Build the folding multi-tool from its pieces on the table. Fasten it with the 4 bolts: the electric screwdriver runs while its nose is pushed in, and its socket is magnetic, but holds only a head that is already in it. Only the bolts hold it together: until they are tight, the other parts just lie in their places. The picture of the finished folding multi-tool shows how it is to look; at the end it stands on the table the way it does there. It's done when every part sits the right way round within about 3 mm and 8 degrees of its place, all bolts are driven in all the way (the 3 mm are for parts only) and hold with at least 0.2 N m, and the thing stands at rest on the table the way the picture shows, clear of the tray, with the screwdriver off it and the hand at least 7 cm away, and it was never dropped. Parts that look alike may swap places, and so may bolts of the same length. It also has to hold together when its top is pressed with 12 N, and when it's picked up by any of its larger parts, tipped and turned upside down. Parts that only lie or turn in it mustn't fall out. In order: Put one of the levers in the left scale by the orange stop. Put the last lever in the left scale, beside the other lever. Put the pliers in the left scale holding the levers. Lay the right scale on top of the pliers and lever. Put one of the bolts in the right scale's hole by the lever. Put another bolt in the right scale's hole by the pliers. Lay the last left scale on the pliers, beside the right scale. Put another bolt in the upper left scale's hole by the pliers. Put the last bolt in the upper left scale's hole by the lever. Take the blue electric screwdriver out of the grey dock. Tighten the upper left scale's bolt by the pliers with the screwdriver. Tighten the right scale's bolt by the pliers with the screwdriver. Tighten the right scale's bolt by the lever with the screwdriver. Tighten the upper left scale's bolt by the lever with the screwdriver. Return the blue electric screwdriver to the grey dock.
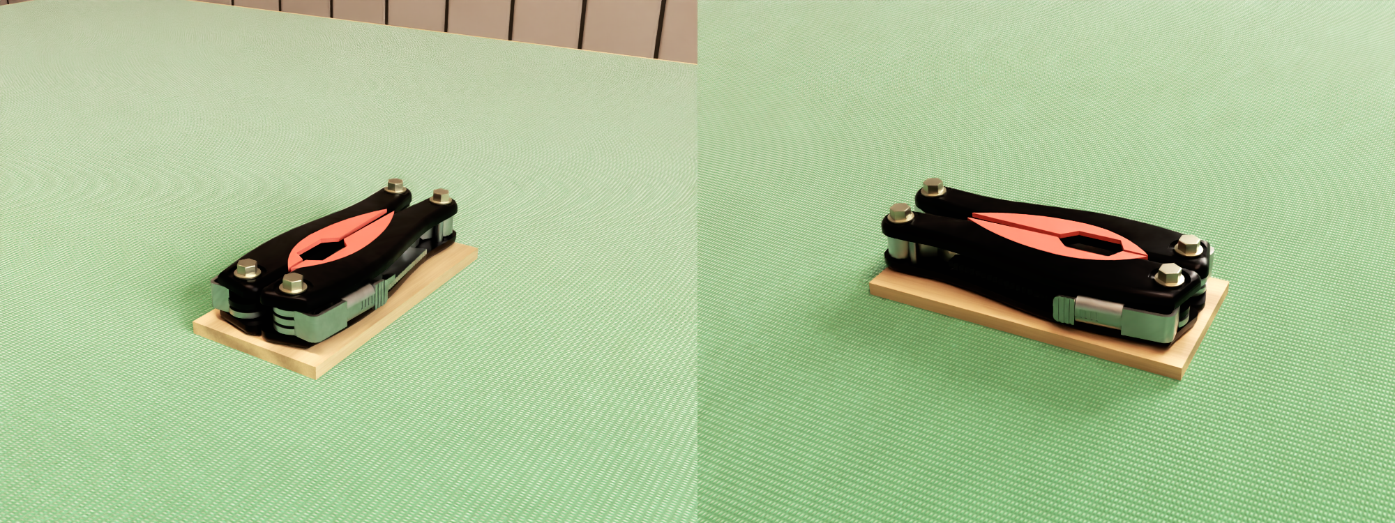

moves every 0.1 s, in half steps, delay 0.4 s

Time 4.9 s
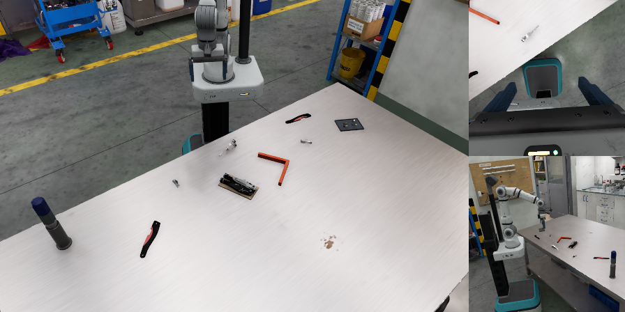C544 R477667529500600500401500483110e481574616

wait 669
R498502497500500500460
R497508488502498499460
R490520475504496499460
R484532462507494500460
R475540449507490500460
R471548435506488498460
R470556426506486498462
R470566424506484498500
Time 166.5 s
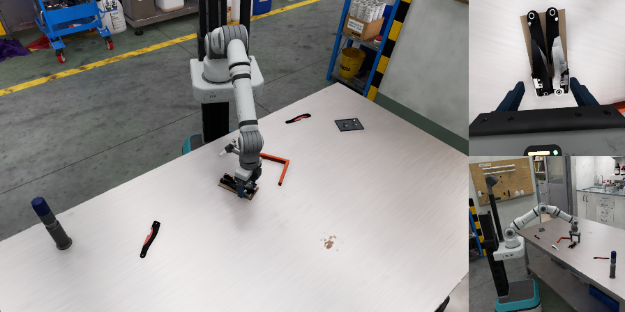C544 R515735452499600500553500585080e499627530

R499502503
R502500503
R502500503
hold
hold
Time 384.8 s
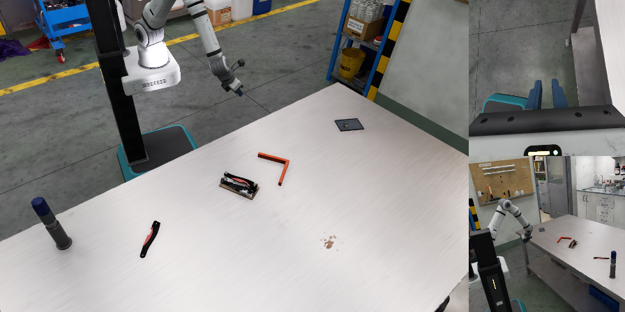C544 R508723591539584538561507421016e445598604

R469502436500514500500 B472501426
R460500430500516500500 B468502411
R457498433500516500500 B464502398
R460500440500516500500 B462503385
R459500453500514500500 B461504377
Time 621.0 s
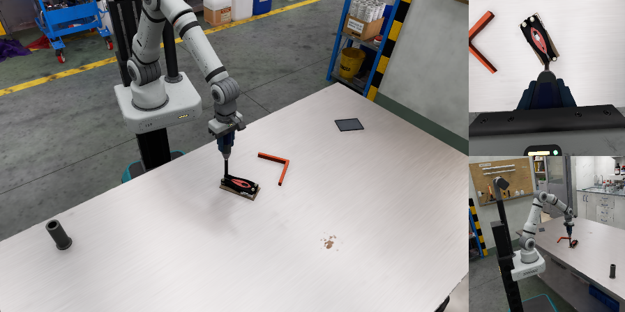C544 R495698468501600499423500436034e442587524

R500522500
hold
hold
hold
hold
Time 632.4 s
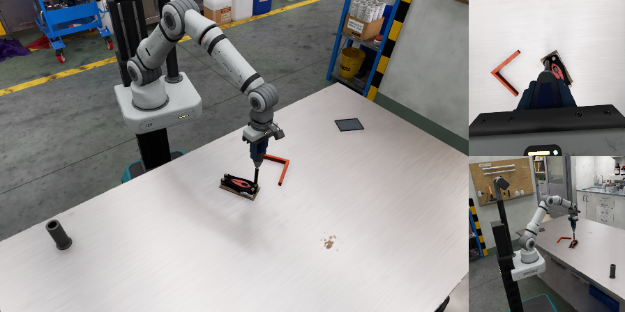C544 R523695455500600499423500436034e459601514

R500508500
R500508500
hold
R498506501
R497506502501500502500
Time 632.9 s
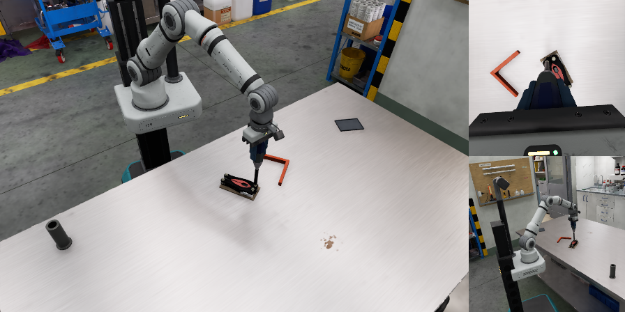C544 R523696455500600499423500436034e459602514

hold
hold
hold
hold
hold
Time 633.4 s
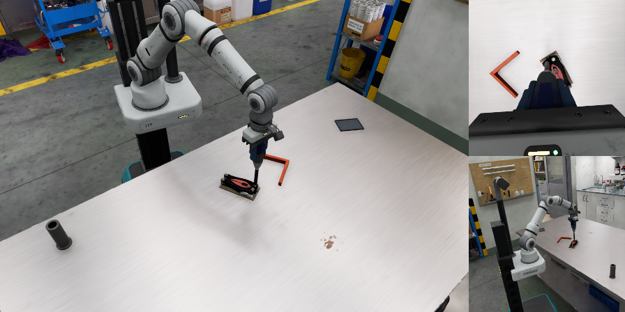C544 R523696455501600499423499436034e459602514

hold
R500506500
R502512499
R502516499
R500516500
R500516500
R500520500
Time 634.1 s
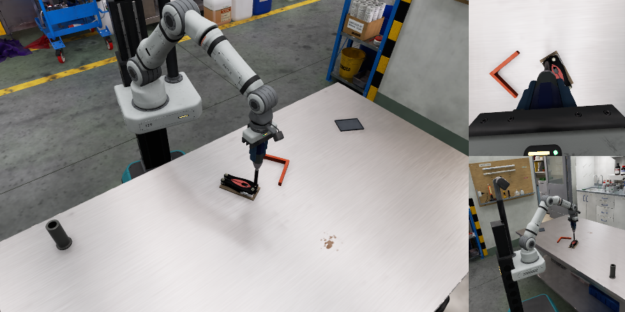C544 R523697455501600499423500436034e459602514

R500522500
R500522500
R500524500
hold
hold
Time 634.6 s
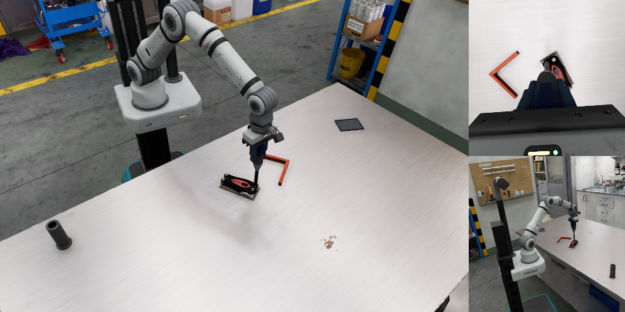C544 R523698455500600499423500436034e460602513

R500524500
hold
R500524500
hold
hold
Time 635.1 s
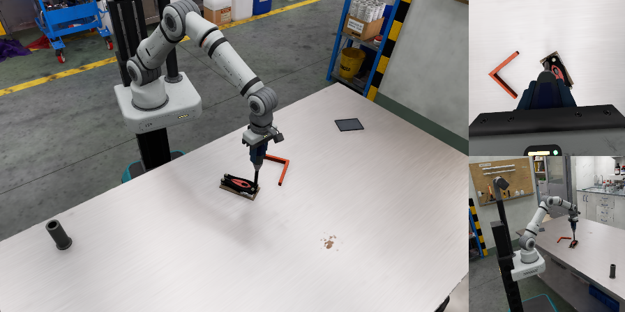C544 R523698455500600499423500436034e460603513

R500524500
hold
R500524500
hold
R500524500
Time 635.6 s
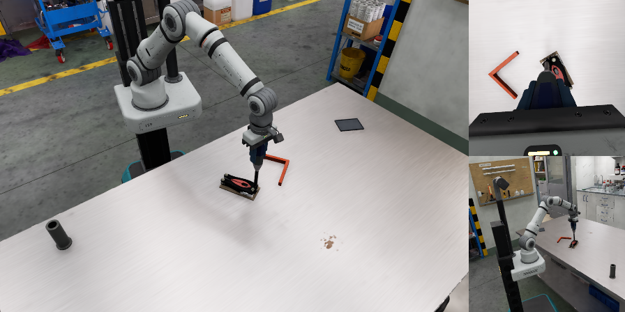C544 R523698455501600499423500436034e460603513

hold
R500524500
hold
R500524500
hold
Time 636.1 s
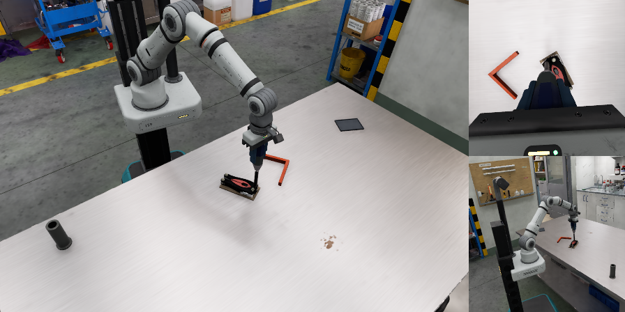C544 R523699455501600499423500436034e460603513

R500524500
hold
R500524500
R501526502
hold
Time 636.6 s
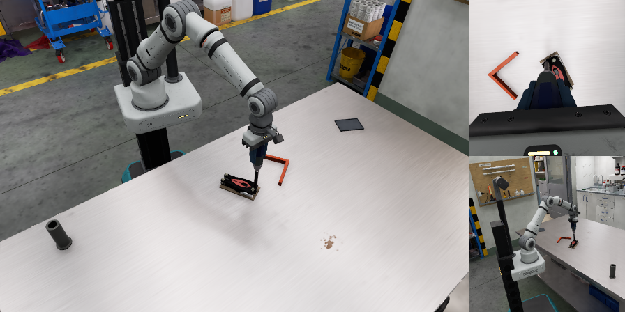C544 R523699455501600499423500436034e460603513

hold
hold
R500526500503500501500
hold
hold
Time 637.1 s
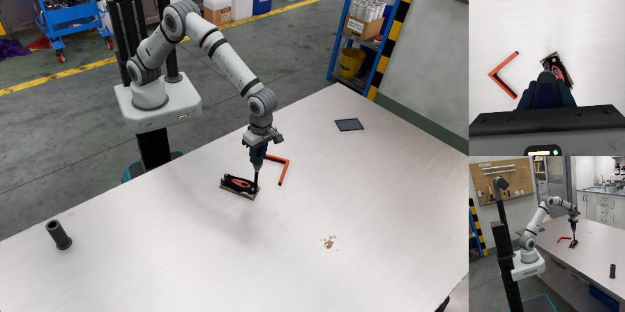C544 R523699455500600499423499436034e460603513

hold
hold
R502506499
R503404493
R502304489
R496320491
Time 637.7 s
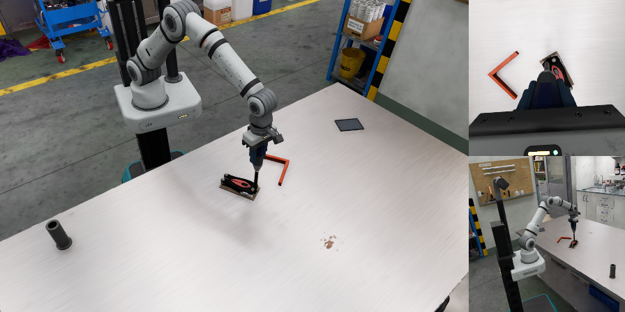C544 R523699455501600499423500436034e460603513

R488430493499498498500
R492528484
R493548478
R490544485
R494540487
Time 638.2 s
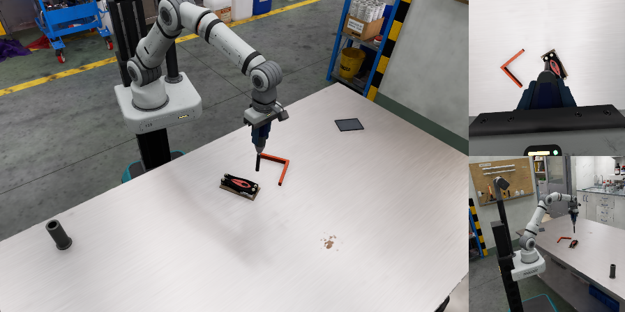C544 R523672454501600499423500437034e455598516

R494530492
R495518496
hold
hold
hold
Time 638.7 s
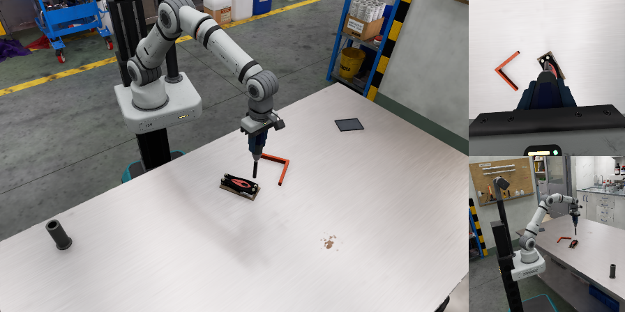C544 R521682450500600500423500436034e456600513

hold
hold
hold
hold
hold
hold
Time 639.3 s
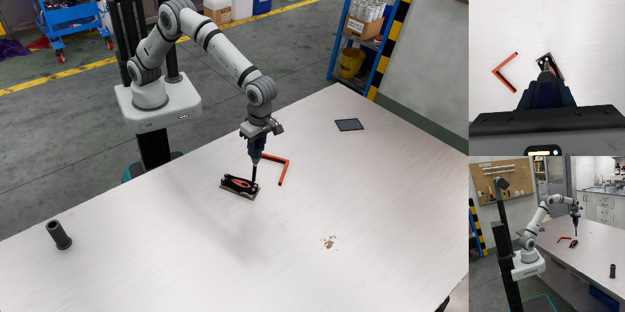C544 R520685449500600500423500436034e456601512

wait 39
R500500500
R500510500
R500520500
R500534500
R500536500
R500534500
R501522497
R499514498
R500506500
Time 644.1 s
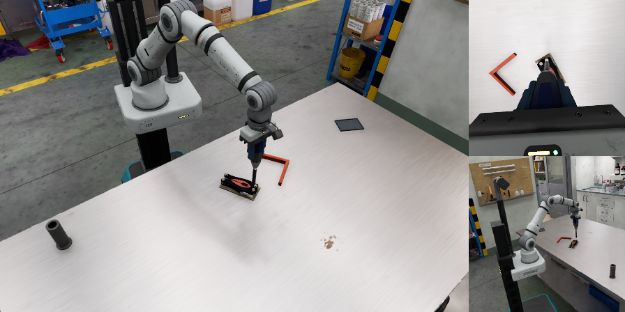C544 R520690449500600500423500436034e457602511

R499504503
R499504503
R499506503
R498508501
R499508503
